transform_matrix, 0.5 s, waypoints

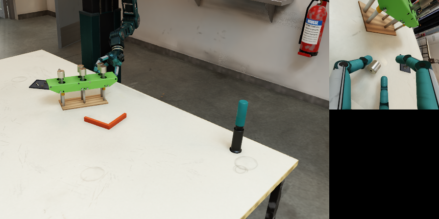R 199 -287 819, 0 -85 -53, -87 -26 42, 64, tips 0 -40 152, 35 20 152, -35 20 152. Base. Camera 1596 -1465 1572, -56 69 -46, 76 65 5
matrix: 0.494 -0.869 -0.004 0.199 -0.464 -0.260 -0.847 -0.287 0.735 0.421 -0.532 0.819; gripper: 0.064; thumb: 0.000 -0.040 0.152; index: 0.035 0.020 0.152; middle: -0.035 0.020 0.152
base: 0.000 0.000 0.000

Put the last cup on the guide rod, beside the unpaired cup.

matrix: 0.484 -0.874 -0.039 0.201 -0.481 -0.228 -0.847 -0.288 0.731 0.428 -0.531 0.803; gripper: 0.055; thumb: 0.000 -0.036 0.152; index: 0.031 0.018 0.152; middle: -0.030 0.018 0.152
